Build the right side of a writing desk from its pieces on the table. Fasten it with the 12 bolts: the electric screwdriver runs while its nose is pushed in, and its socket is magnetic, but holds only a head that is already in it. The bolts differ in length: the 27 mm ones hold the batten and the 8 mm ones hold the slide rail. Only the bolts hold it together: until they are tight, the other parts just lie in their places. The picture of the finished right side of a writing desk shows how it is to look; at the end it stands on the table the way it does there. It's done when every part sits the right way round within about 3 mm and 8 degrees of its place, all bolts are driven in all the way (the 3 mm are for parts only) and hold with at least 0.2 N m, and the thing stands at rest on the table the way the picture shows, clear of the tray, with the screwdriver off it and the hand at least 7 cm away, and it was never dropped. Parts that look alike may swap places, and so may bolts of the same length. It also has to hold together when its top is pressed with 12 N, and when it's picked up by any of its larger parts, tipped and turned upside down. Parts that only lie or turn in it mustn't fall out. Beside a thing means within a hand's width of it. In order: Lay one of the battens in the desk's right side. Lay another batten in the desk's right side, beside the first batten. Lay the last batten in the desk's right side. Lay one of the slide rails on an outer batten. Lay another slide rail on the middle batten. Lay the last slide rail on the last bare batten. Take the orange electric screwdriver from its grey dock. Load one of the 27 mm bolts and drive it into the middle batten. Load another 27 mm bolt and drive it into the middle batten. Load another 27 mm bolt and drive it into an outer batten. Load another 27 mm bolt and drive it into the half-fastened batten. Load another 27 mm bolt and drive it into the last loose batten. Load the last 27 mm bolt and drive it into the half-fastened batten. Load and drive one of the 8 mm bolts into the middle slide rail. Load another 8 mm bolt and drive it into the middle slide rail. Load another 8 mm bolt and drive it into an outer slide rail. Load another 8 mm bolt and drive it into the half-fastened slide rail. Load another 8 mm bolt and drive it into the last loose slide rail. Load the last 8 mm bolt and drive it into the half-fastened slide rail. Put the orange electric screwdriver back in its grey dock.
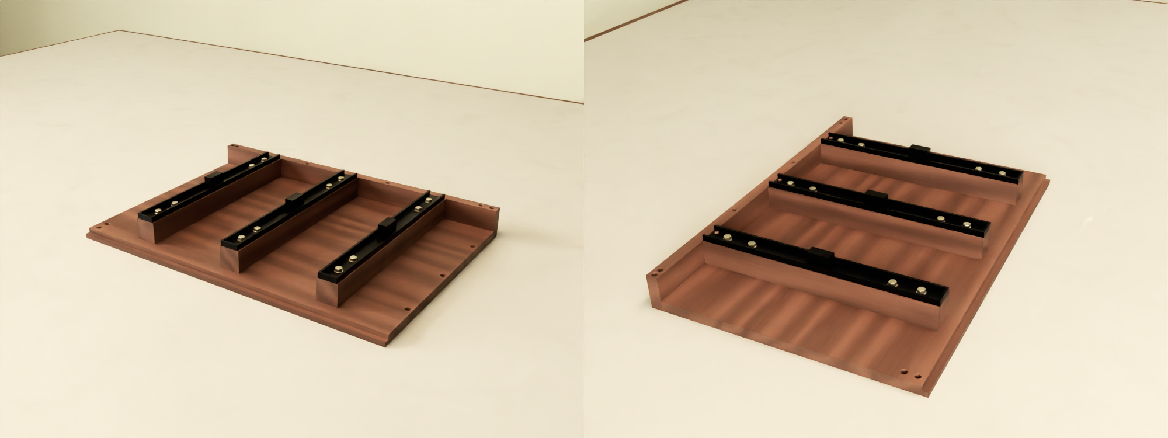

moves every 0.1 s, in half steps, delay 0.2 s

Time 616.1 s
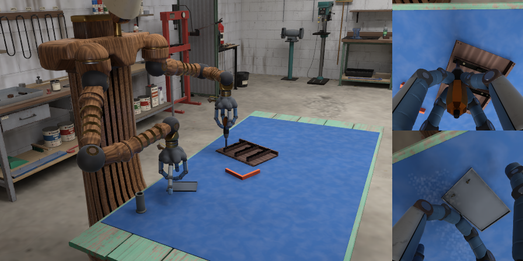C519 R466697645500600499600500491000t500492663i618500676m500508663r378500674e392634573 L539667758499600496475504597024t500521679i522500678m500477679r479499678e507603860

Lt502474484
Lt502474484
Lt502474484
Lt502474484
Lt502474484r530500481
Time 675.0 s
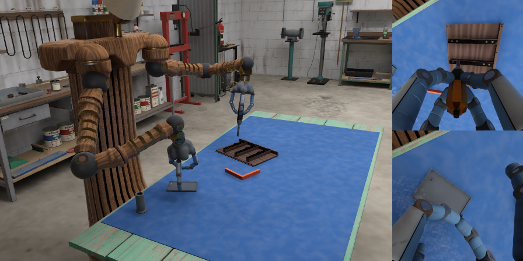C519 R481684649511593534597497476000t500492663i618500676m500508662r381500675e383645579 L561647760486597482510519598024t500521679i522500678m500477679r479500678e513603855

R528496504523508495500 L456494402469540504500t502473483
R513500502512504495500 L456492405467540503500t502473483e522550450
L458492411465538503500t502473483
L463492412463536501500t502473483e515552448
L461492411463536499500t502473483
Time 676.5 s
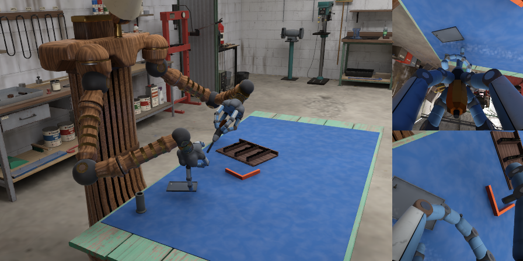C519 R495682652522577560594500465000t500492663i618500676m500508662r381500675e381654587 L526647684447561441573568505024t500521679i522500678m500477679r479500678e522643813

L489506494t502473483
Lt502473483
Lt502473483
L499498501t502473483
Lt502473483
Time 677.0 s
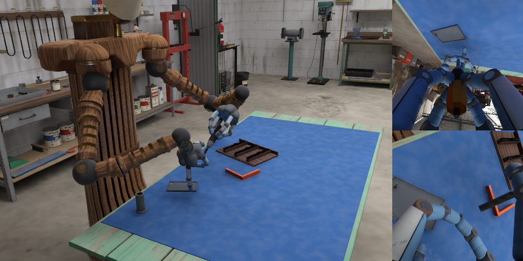C519 R495682652523577560594500465000t500492663i618500676m500508662r381500675e381655587 L520652680447561441573568504024t500521679i522500678m500477679r479500678e520647811

Lt502473483
Lt502473483
Lt502473483
Lt502473483
Lt502473483
Lt502473483
Lt502473483
Lt502473483i472500484
Lt502473483
Lt503473483i472500483r529501481
Lt503473483
Lt503473483
Lt503473483
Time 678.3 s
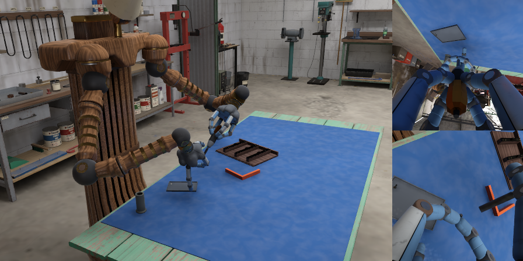C519 R495682652523577560594500465000t500492663i618500676m500508662r381500675e381655587 L520652680447561441573568504024t500521679i522500678m500477679r479500678e520647811

Lt503473483m499539473
Lt503473483
Lt503473483
Lt503473483
Lt503473483
Lt503473483
Lt503473483r529500482
L494494500499500501500t503473483
L489490500497500503500t503473483
L489490502t503473483
L494494503t503473483
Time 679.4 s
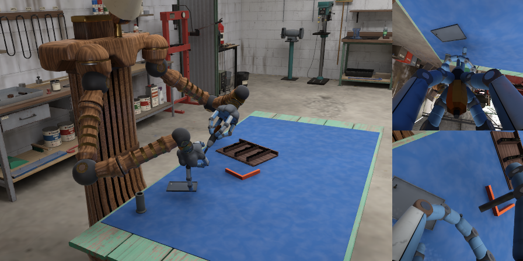C519 R495682652523577560594500465000t500492663i618500676m500508662r381500675e381655587 L520652680447560440573568504024t500521679i521500678m500477679r479500678e520647811

Lt503473483
Lt503473483
L497498500t503473483
Lt503473483
Lt503473483
Lt503473483
Lt503473483
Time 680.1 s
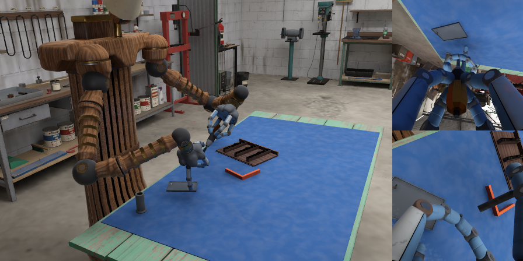C519 R495682652523577560594500465000t500492663i618500676m500508662r381500675e381655587 L518651680446559440573569503024t500521679i521500678m500477679r479500678e519648811

Lt503473483
Lt503473483
Lt503473483
Lt503473483
Lt503473483
Lt503473483
Lt503473483
Lt503473483
Lt503473483
Lt503473483
Lt503473483r529499482
Lt503473483
Lt503473483
Lt503473483
Lt503473483
Lt503473483
R500492506 Lt503473483
R504484510 Lt503473483
R507480513 Lt503473483
R508480512 Lt503473483i471501482
R508482512 Lt503473483
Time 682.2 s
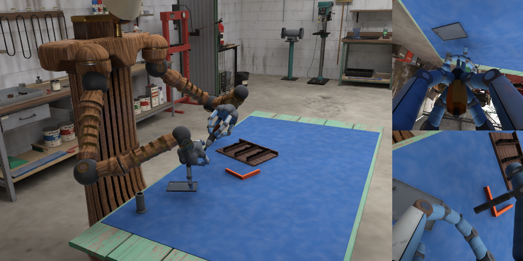C519 R496680653522577560594500465000t500492663i618500676m500508662r381500675e382654587 L518651680446559440573569503024t500521679i521500678m500477679r479500678e519648811

R508486512 Lt503473483
R504492507 Lt503473483
R500494503 Lt503473483
Lt503473483
Lt503473483
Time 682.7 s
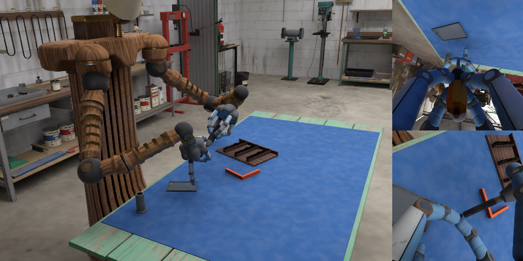C519 R498677655522577560594500465000t500492663i618500676m500508662r381500675e386653586 L518651680446559440573569503024t500521679i521500678m500477679r479500678e519648811

Lt503473483
Lt503473483
Lt503473483
R499498501 Lt503473483
R500496503 Lt503473483
R503494503 Lt503473483
R503494503 Lt503473483
R501496504 L499496501499504499500t503473483
L499496501495508494500t503473483
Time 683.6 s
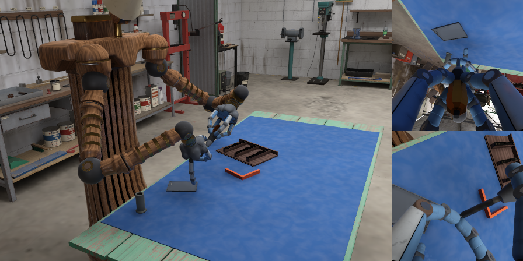C519 R498676656522577560594500465000t500492663i618500676m500508662r381500675e387653586 L518651680446559440573569503024t500521679i521500678m500477679r479500678e519648811

L497496500486516485500t503473483e503498497
R499498501 L496496501477526475500t503473483r529500482
L496496501470534468500t503473483
R500500500 L497496500469538463500t503473483
L499498499468540462500t503473483e506500489
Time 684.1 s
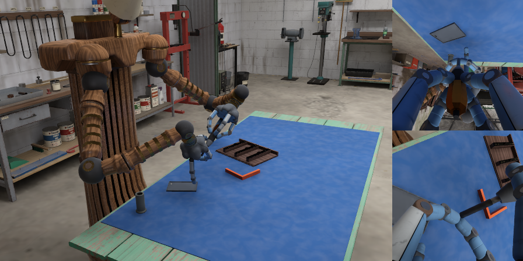C519 R499676656523577560594500465000t500492663i618500676m500508662r381500675e387652586 L518651680446560441580559487024t500521679i521500678m500477679r479500678e519648811

R501500501 L497498500469540463500t503473483
L497496503485518484500t503473483
L499496501509486513500t503473483
L499498501527468532500t503473483
R499498499 L497500503531462539500t503473483e504492507
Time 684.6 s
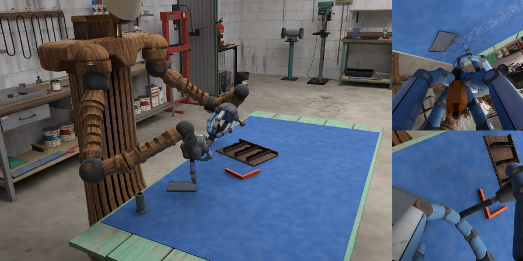C519 R499676656522577560594500465000t500492663i618500676m500508662r381500675e388653586 L518651680446561443583526450024t500521679i521500678m500476679r479500678e520649809

Re504494496 L499498501t503473483
R499498501 L499496501493508493500t503473483
R497500503 L497498500477530472500t503473483
L499498499467540465500t503473483
L499496499466542463500t503473483
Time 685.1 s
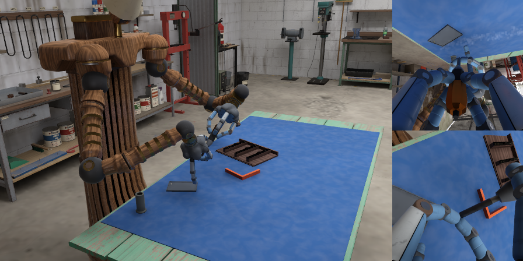C519 R500676656523577560594500465000t500492663i618500676m500508662r381500675e388652585 L519651680446560441584547471024t500521679i521500678m500477679r479500678e520648810

R499498501 L497496500468540462500t503473483e503500492
L496496501468538462500t503473483
L496496501468538462500t503473483
R500498503 L497496500476528474500t503473483
L497496500491512490500t503473483
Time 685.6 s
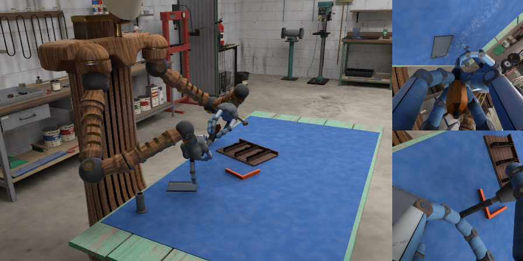C519 R499676656523577560594500465000t500492663i618500676m500508662r381500675e388652585 L519650680446562443574502433024t500521679i521500678m500476679r479500679e520649808

R499498501 Lt503473483
Lt503473483r529500481
Lt503473483
Lt503473483
Lt503473483
Lt503473483
Lt503473483
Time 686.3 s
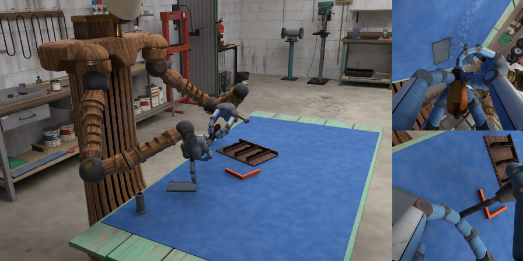C519 R499676657523577560594500465000t500492663i618500676m500508662r381500675e388652585 L518650680447563443564486425024t500521679i521500678m500476679r479500679e519650807

R497498500 Lt503473483
Lt503473483
R494502497 Lt503473483
R492506494 L499498501t503473483
R491512490 Lt503473483
R488520484m500496497 Lt503473483
R485526481 Lt503473483
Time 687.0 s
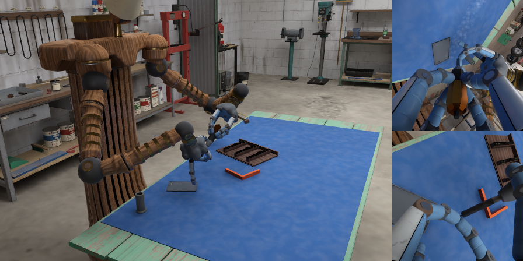C519 R499677655523577560594500465000t500492663i618500676m500508662r381500675e387652585 L518650680447563443564486425024t500521679i521500678m500477679r479500678e519650807

R487524482 Lt503473483
R491516490 Lt503473483
R496506496 Lt503473483
Lt503473483
Lt503473483
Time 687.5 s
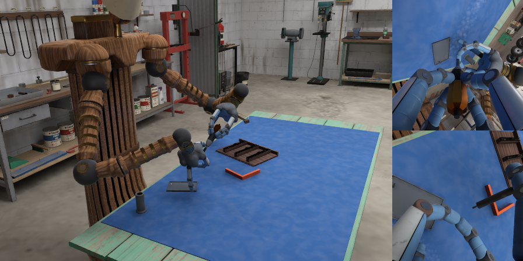C519 R496683651523576560594500465000t500492663i618500676m500508662r381500675e381655587 L518650680447563443564486424024t500521679i521500678m500477679r479500678e519650807

Lt503473483
Lt503473483
Lt503473483
Lt503473483
Lt503473483
Lt503473483
Lt503473483i471500482
Lt503473483
Lt503473483
Lt503473483
